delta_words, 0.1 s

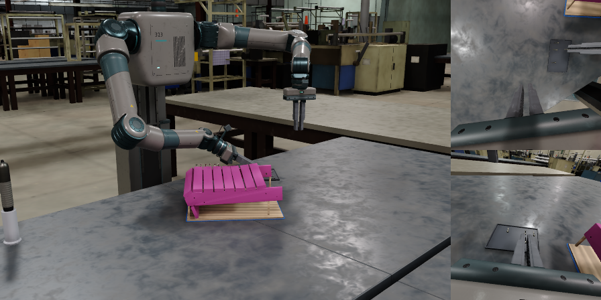R 130 545 1840, 86 51 3, 3 0 -100, 6. L 305 402 1975, 0 100 0, -97 0 -24, 12. Base. Camera 582, 0 24 97, 100 1 0

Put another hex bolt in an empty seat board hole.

R left 7 up 53 near 9 tipleft 5 close 6 L right 0 B500500500
